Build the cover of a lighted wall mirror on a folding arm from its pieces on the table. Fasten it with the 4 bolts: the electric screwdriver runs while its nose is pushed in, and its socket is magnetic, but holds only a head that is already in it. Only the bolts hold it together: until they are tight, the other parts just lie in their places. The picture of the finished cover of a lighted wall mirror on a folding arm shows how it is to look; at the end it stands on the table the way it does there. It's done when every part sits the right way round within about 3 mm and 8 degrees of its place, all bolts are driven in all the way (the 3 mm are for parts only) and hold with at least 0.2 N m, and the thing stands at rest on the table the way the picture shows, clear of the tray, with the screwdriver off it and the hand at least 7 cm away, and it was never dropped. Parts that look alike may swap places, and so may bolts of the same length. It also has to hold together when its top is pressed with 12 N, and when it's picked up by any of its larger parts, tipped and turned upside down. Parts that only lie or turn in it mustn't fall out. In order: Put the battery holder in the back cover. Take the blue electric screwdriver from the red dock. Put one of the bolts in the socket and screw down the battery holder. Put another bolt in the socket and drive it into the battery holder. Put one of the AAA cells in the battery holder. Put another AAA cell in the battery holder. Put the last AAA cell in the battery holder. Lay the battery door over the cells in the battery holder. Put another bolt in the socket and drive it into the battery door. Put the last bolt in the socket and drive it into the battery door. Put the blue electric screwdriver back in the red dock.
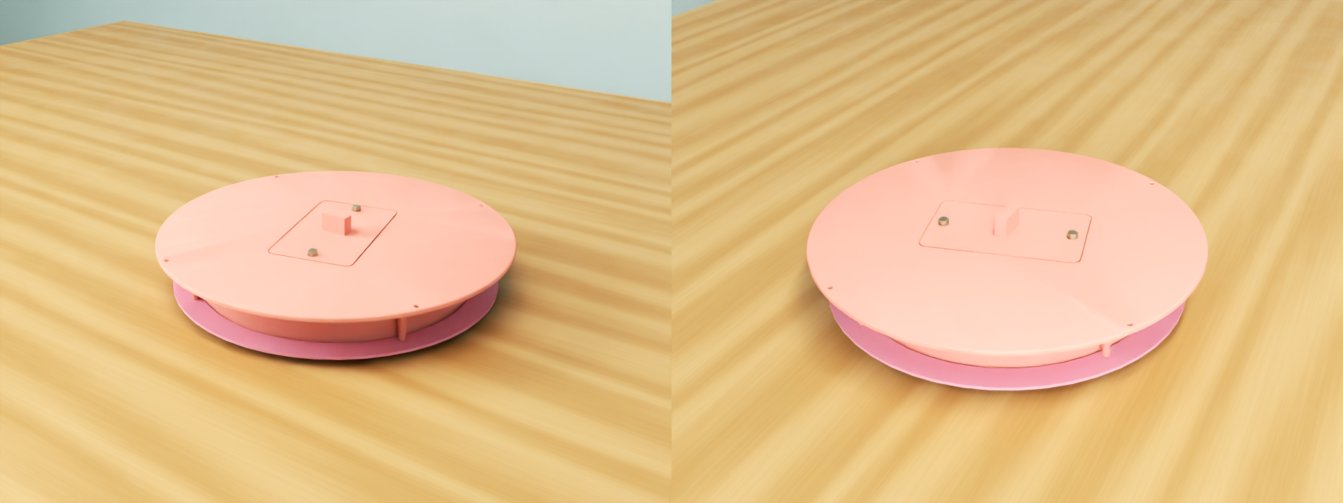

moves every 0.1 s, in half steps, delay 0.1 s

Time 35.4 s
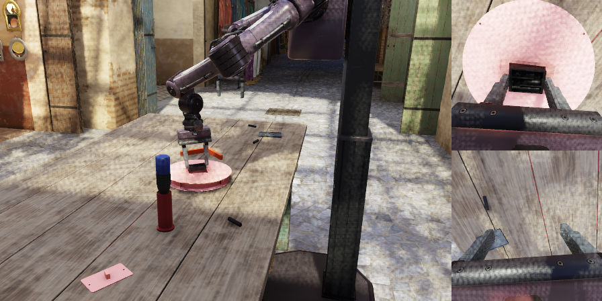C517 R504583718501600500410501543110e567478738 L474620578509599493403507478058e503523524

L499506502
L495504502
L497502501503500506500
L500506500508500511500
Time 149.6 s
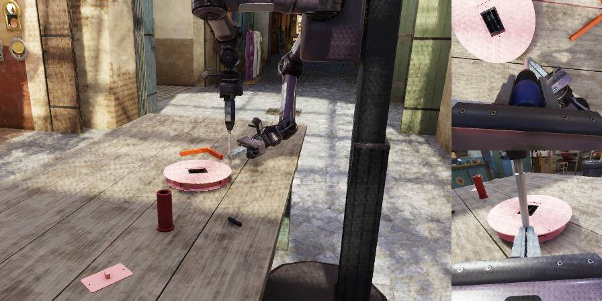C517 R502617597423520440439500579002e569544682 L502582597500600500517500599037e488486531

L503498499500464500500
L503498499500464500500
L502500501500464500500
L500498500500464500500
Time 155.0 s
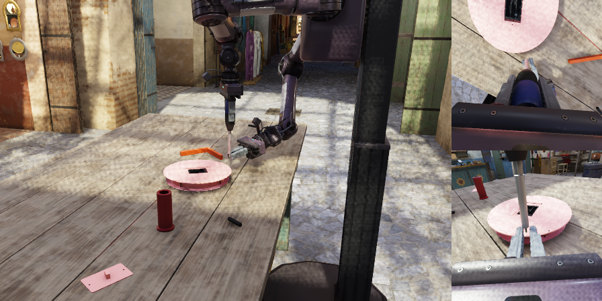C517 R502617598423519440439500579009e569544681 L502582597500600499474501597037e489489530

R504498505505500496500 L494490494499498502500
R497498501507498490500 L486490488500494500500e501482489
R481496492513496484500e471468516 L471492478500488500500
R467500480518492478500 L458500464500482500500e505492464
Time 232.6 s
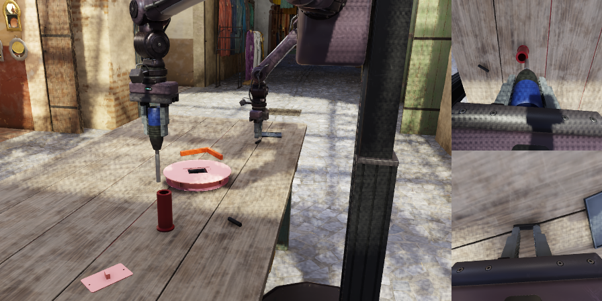C517 R536627699500600499546500589021e582500678 L456568492501600499406501534037e503479440

R499512502
R500512500
R499510497497500501500
R501508498
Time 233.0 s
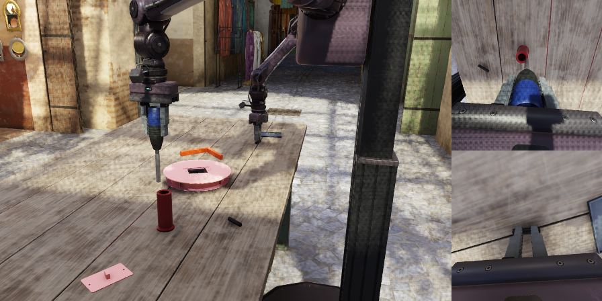C517 R536630699500600498546501589013e580503677 L456568492501600499406501534037e503479440

R506504497
R513502493
R518504492
R521502491
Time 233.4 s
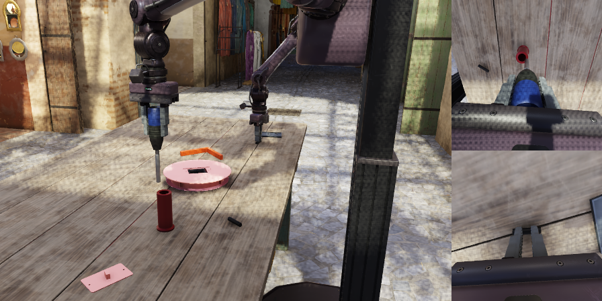C517 R537630698500600498546501589013e581502677 L456568492501600500406501534037e503479440

R518500492
R512498495
R505490498
R502482501500500500540
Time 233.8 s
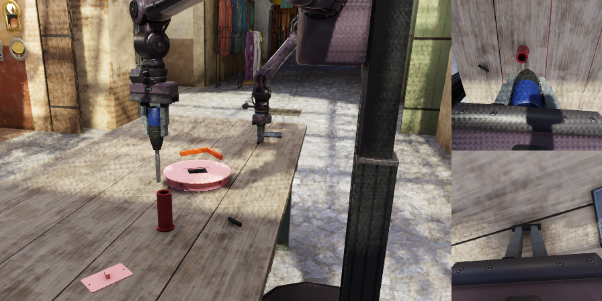C517 R540630697500600498546501589013e583501677 L456568492501600499406501534037e503479440

R497478501500500500540
R497478501500500500540
R497480501500500500540
R497486501500500500527
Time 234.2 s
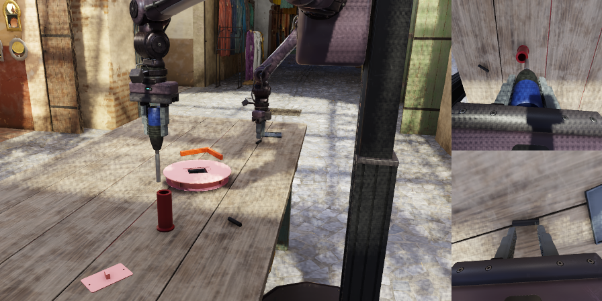C517 R539625697500600498546501589049e584499678 L456568492501600499406501534037e503479440

R500492500
hold
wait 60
R503498499502500501460
R501500498502500501460
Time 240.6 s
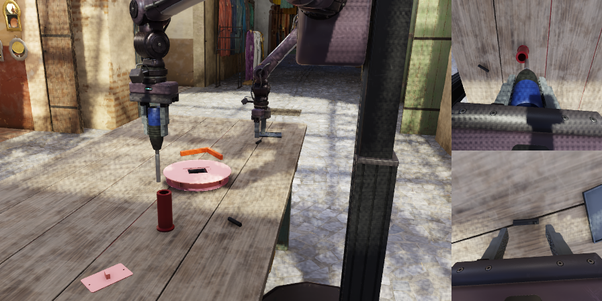C517 R538624698500600498546501589062e585498678 L456568492501600499406501534037e503479440

R500504500500500500460
R497508501
R496512500500502500460
R494512499502502501469
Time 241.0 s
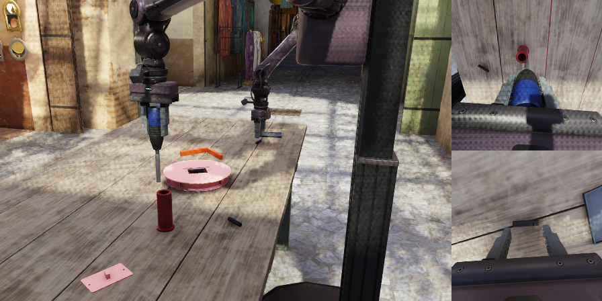C517 R538626698500600499546501589038e583500678 L456568492501600500406501534037e503479440

R495512502
R497514501
R500514500
R503510499
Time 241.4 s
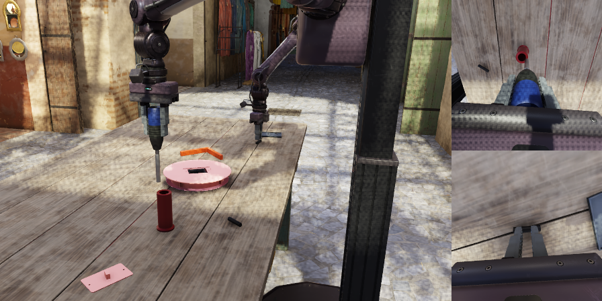C517 R537629698500600499547501588014e581502677 L456568492501600499406501534037e503479440

R504508497
R510504494
R517502489
R517502489
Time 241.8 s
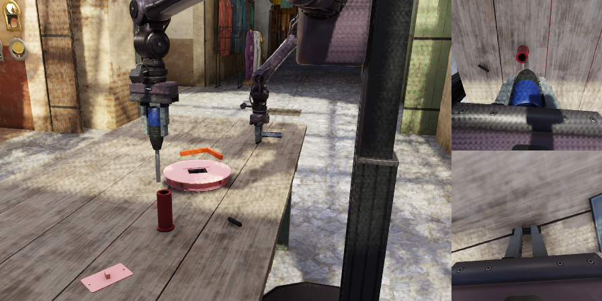C517 R538630698500600500547500588014e582502677 L456568492501600500406501534037e503479440

R510500494
R505492496
R502484496500500500540
R500478500500500500540
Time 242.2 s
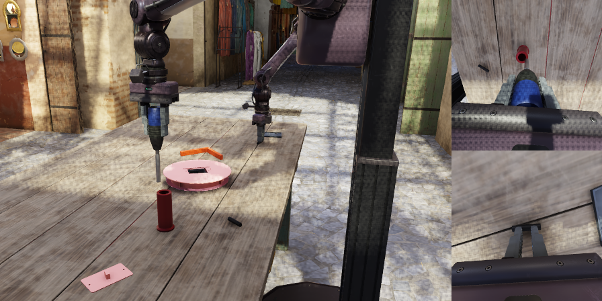C517 R539629697500600499547501588014e584500678 L455568492501600499406501534037e503479440

R500476500500500500540
R500478500500500500540
R500484500500500500540
R500492500500500500530
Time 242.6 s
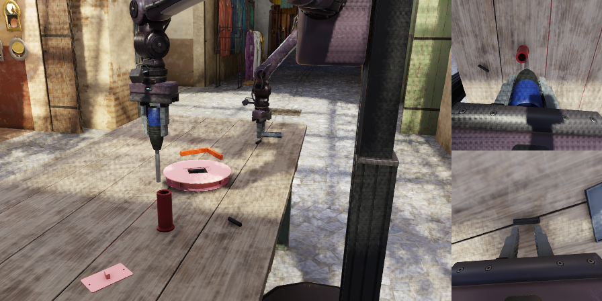C517 R539625697500600499547500588039e585498678 L456568492501600499406501534037e503479440

hold
hold
hold
hold
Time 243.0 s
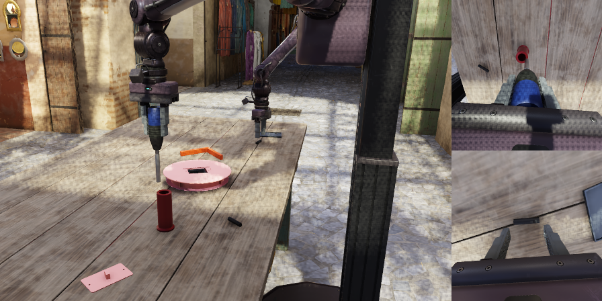C517 R539625697500600499547500588062e585498678 L455568492501600499406501534037e503479440

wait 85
R503498499500500500460
R500500500500500500460
R497502501500500500460
R497506501
R497508501500500500460
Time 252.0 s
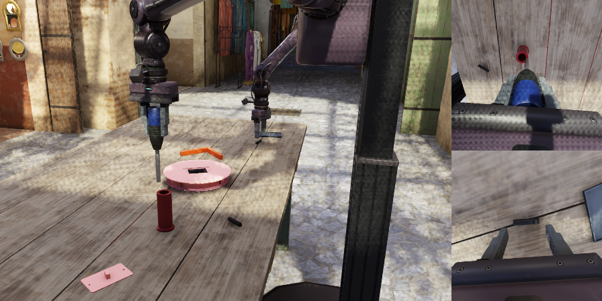C517 R538625697500600499547500588051e584499678 L456568492501600499406501534037e503479440

R495508502500500500464
R495508502
R496510503
R496512503
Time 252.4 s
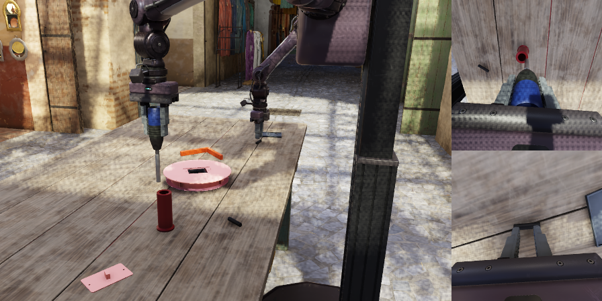C517 R537627698500600499547501588011e582501677 L456568492501600499406501534037e503479440

R497510501
R500508500
R501506498
hold
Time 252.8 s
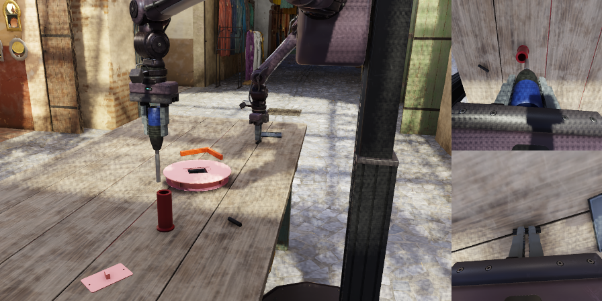C517 R536630698501600499547501588006e581503677 L456568492501600499406501534037e503479440

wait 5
R501500498
R501502498
R504502497
R506502497
R510502494
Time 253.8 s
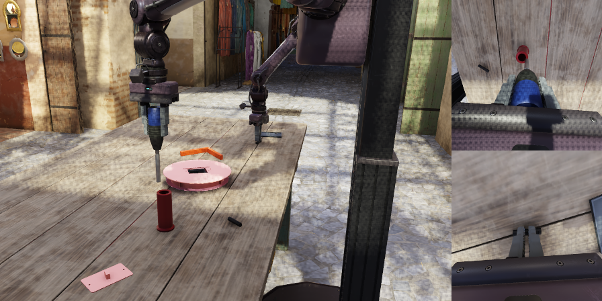C517 R536630698500600499547500588006e581503677 L456568492501600500406501534037e503479440

R513502493
R515502492
R515502492
R513502493
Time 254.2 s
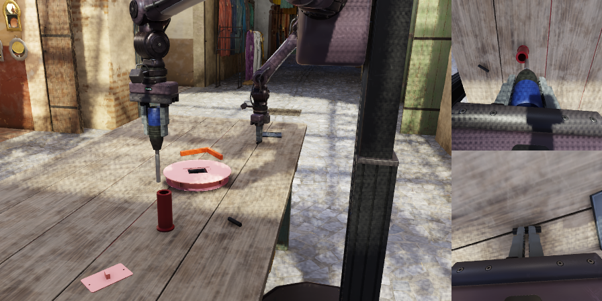C517 R538630697500600499547501588006e582502677 L456568492501600500406501534037e503479440

hold
hold
hold
hold
Re502510496
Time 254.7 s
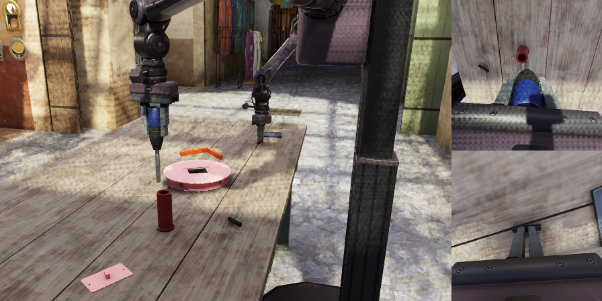C517 R539630697500600499547500588006e583502677 L456568492501600500406501534037e503479440

hold
hold
hold
hold
